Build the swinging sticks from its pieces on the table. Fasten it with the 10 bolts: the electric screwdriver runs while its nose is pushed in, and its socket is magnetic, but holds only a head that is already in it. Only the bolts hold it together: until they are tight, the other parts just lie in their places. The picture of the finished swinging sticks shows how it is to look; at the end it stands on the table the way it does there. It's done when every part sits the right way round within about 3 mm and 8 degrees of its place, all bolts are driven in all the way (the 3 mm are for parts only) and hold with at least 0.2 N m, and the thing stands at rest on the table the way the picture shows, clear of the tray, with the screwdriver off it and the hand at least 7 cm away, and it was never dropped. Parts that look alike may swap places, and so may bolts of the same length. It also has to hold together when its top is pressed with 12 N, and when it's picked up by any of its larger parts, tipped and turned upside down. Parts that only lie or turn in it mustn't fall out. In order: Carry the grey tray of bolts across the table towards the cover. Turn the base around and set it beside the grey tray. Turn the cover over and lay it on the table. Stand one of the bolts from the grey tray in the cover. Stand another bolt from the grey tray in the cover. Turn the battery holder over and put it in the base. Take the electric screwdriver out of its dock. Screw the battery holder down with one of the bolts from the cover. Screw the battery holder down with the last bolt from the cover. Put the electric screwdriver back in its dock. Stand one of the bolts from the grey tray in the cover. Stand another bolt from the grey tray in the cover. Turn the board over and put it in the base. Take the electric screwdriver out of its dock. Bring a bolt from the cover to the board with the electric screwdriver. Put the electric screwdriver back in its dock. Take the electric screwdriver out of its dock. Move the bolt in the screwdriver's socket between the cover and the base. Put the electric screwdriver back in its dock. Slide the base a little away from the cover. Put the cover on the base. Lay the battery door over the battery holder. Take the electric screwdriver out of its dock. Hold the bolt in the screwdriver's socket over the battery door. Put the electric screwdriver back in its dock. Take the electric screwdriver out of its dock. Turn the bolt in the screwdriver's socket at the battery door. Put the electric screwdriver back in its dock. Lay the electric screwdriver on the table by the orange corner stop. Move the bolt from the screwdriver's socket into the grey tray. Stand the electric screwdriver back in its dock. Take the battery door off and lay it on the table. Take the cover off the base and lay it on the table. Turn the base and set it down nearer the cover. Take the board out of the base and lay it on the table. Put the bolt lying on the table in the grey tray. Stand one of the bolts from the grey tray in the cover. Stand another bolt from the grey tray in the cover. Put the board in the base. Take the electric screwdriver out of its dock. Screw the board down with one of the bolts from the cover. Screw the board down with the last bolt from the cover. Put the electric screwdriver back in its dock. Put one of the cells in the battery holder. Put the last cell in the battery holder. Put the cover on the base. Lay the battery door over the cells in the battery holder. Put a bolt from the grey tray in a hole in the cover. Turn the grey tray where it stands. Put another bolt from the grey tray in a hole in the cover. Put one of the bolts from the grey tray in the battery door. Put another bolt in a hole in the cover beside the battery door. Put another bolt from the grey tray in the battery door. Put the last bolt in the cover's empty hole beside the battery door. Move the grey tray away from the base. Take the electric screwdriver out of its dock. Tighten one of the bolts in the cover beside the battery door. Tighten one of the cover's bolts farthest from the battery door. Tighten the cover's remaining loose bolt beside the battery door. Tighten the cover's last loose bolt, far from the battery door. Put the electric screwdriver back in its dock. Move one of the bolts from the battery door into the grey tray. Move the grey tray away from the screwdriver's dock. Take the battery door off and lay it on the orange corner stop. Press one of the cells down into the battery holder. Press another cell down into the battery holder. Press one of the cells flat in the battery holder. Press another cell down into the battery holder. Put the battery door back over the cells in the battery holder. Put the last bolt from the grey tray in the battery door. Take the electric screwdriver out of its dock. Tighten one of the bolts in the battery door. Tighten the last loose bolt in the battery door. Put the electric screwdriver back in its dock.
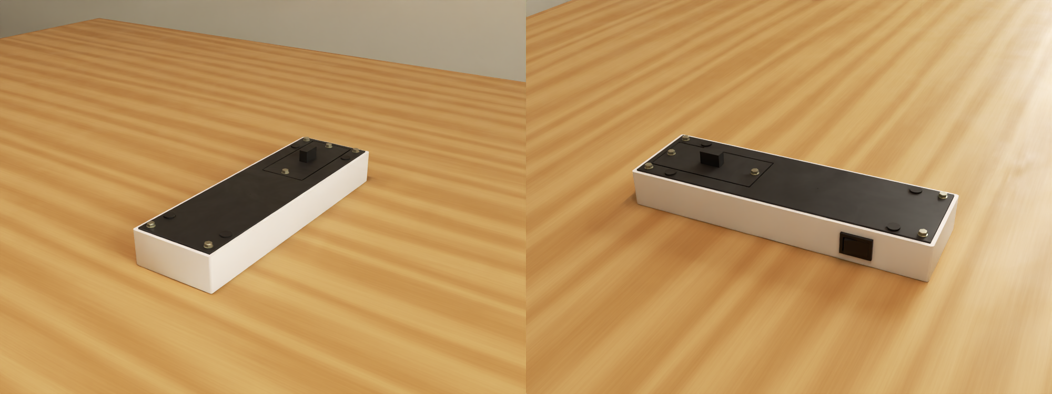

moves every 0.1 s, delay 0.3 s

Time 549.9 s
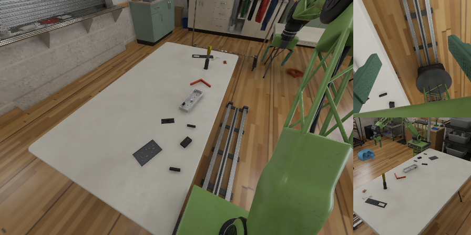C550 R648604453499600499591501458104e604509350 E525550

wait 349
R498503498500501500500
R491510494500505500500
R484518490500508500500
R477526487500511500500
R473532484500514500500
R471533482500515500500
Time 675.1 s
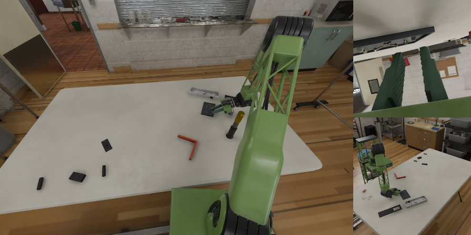C548 R561680430410543495506501400024e603542397 E502548

hold
hold
hold
hold
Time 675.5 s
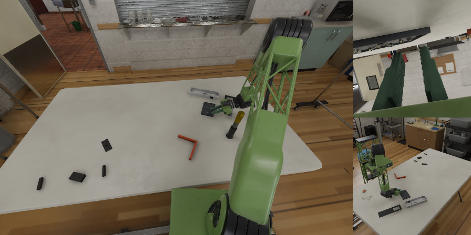C548 R560680429409541494507501400024e604543398 E502548

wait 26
R499502500500500501493
R497505499
R497507498500499500488
R497507498500499500500
R499507499
R500506500
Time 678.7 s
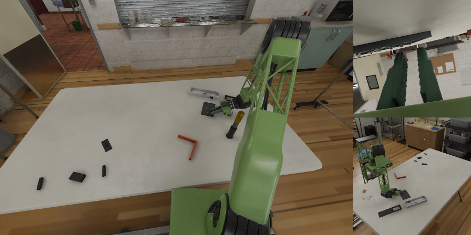C548 R559681429409540494507501400013e604544398 E502548

R500504500
R500505500
R500504500
R500504500500500500489
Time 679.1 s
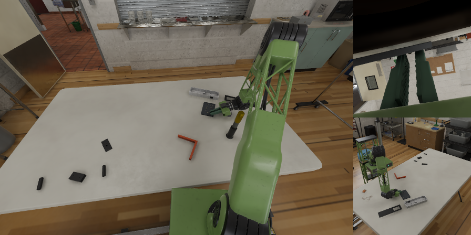C548 R559684429409540493508501400011e604546400 E502548

hold
hold
hold
hold
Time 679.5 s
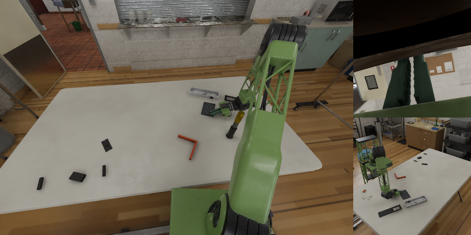C548 R559684429408539493508501400006e604547401 E502548

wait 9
R500502501
R501493502500500498500
R503485506500500496500
R512486516501500489500
R523494528502500481500
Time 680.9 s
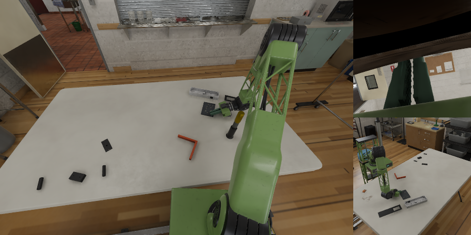C548 R559684428408539493508501400006e604547401 E502548

R529497536502500476500
R530499540502500473500
R532501541502500472500
R533500541502501472500
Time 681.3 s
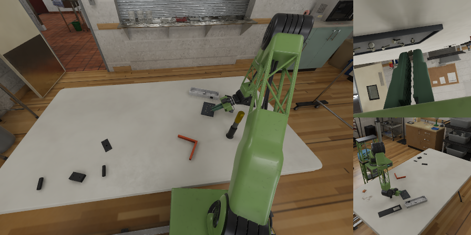C548 R564679435416554494508501400006e600538396 E502548

R536500540503501472500
R536500538503500472500
R535498536502500473500
R533495535502500474500
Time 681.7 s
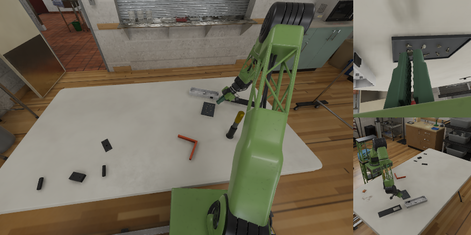C548 R578679453444583495508500400006e592530393 E502548

R531495535503500475500
R529496534503500477500
R522497528502500481500
R515498519501500487500
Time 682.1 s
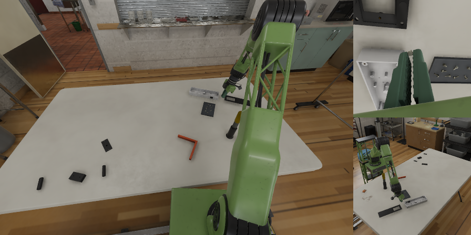C548 R594678469480598498508500400006e585530395 E502548

R509499511501500492500
R504500505
R501501501500500498500
hold
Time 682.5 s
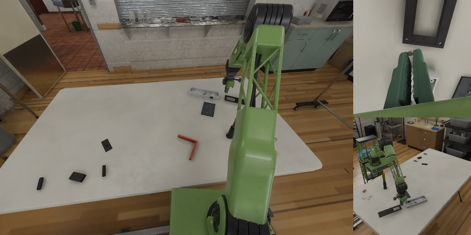C548 R604676481507600501508500400006e580533398 E502548

hold
hold
hold
hold
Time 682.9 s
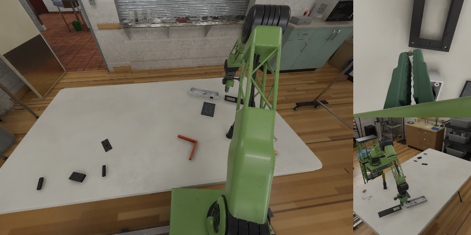C548 R605676483511599501508501400006e579533399 E502548

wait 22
R500503500
R501508500
R501512500
R500513499
R500513499
R500512500
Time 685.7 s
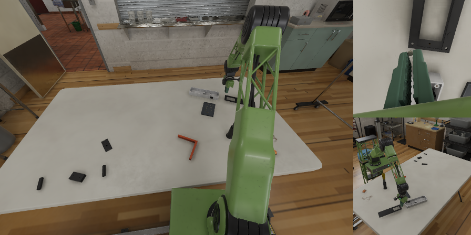C548 R605678483511599501508500400006e579534399 E502548

R500508500
R500504500
hold
R500501500
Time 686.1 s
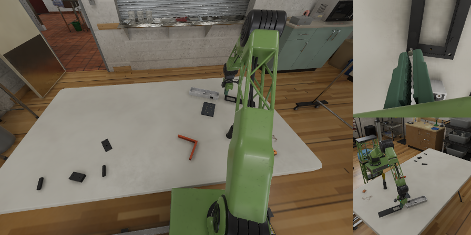C548 R605683482511599501508500400006e580538402 E502548

hold
hold
hold
hold
hold
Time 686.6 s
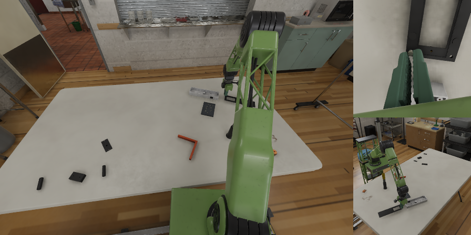C548 R605684482511599501508501400006e580538402 E502548

hold
R500499500
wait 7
R500503500
R500505500
hold
R500501500
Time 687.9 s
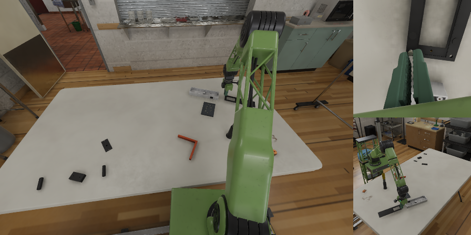C548 R605684482511599501508501400006e580538402 E502548

hold
hold
hold
hold
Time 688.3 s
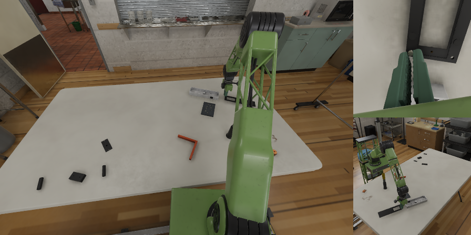C548 R605686482511599501508501400006e580539402 E502548

hold
R500502500
hold
hold
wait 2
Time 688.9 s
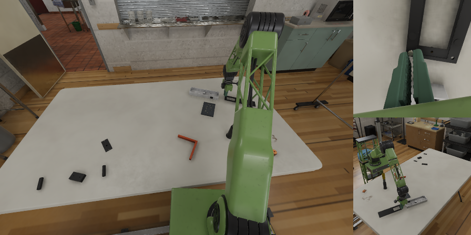C548 R605686482511599501508501400006e580539403 E502548

hold
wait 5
R500499500
R500496500
R500495500
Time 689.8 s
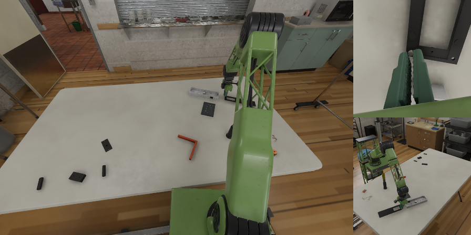C548 R605686482511599501508501400006e580539403 E502548

R499497499
hold
R500500500
R500501501
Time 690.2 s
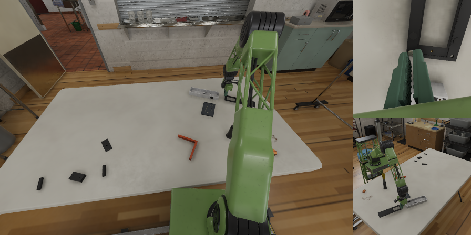C548 R605685482511599501508501400006e580538402 E502548

R500502501
R500502500
hold
R500501500
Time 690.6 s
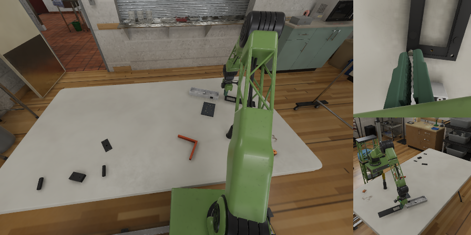C548 R605685482511599501508500400006e579538402 E502548

hold
hold
hold
hold
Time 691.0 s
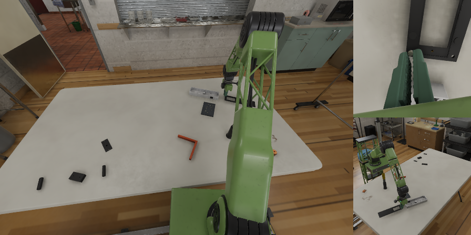C548 R605685482511599501508501400006e580539402 E502548

R500501500
R500502500
hold
hold
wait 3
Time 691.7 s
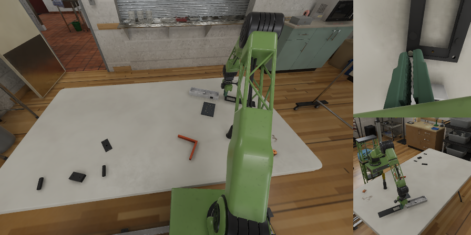C548 R605686482511599501508501400006e580539403 E502548

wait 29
R500500500500500500514
R500500500500500500505
hold
hold
hold
R500491500
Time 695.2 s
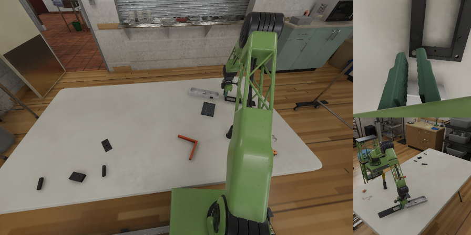C548 R605686482511599501508501400011e580539403 E502548

R500481498499500501500
R493481491496498506500
R485489483493495511500
R477497476490493516500
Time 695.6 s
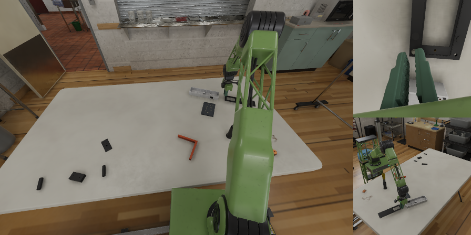C548 R605683482510599501508500400011e579538402 E502548

R472502471489491520505
R470505469488491522500
R469504469489491522500
R469503469490491523500
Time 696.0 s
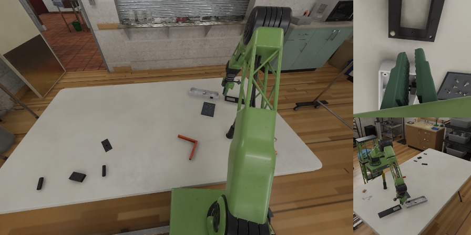C548 R597679474492599490517491402011e581535399 E502548

R470501469490491524504
R470500469490492525500
R470500469491493525504
R472499469492493525500
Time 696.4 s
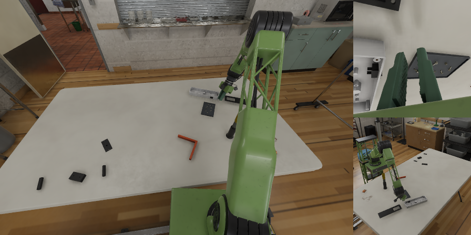C548 R584680460464589472535485407020e585538401 E502548

R473499469493494525500
R475499471493495524500
R478498474494495522500
R484498481496497517500
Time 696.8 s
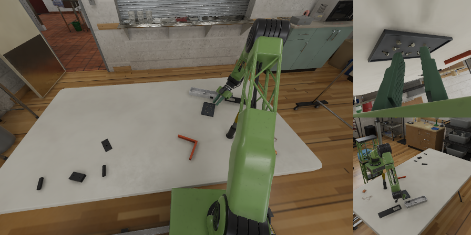C548 R571680446439567457550490414024e589544404 E502548

R490499488497499512500
R495499493498499507500
R497501497
hold
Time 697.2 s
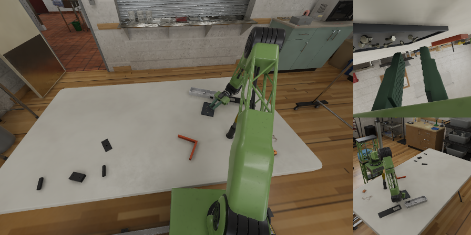C548 R562679437426544449556500417024e591552408 E502548

R499500500
hold
hold
hold
hold
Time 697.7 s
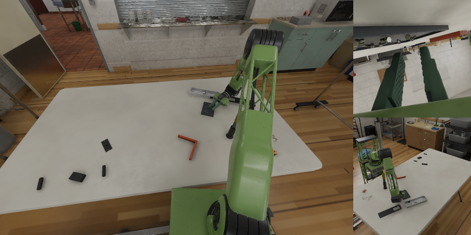C548 R561679435425541448557501418024e592554409 E502548

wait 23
R500500500500500500493
R501503500
R502506500500501500492
R502508500500502501500
R502508500500502500500
R501507500
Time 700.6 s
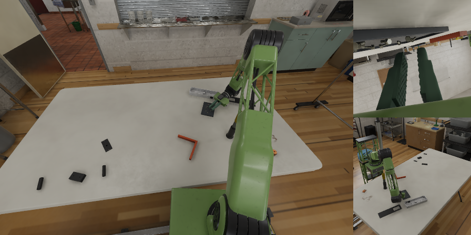C548 R561680435425541448557501418012e592555409 E502548

R500505500
R500504500
R500504500
R500503500500500500489
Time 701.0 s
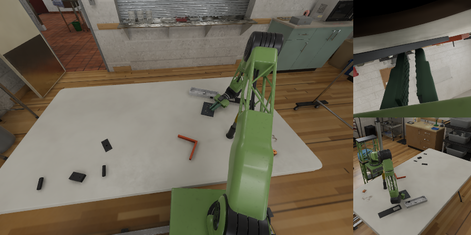C548 R562683435423541450555501416011e593557410 E502548

hold
hold
hold
hold
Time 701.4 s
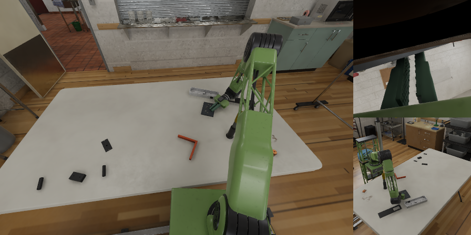C548 R562684435423540450555501417007e594558410 E502548

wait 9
R500501501
R500493501
R502484501502500498500
R510484507506500491500
R519492516510500484500
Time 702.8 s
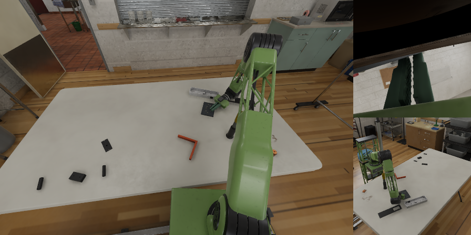C548 R562684435423540450555501417006e594558410 E502548

R524500521512500480500
R525503523514500477500
R527502525515499476500
R528500525515499476500
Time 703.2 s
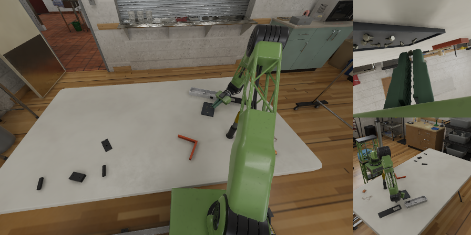C548 R566679439429554454555501416006e592548405 E502548

R530499525515500476500
R531498524515500476500
R530497524515499476500
R529496524514499476500
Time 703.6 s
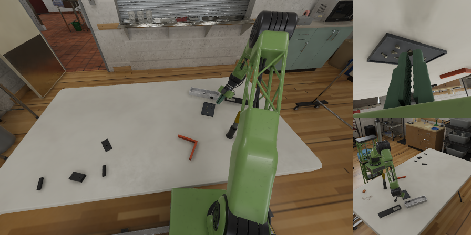C548 R578680450453582468555499417006e588537399 E502548

R527496523513500477500
R524496522513500480500
R518496516510500485500
R512496509507500489500
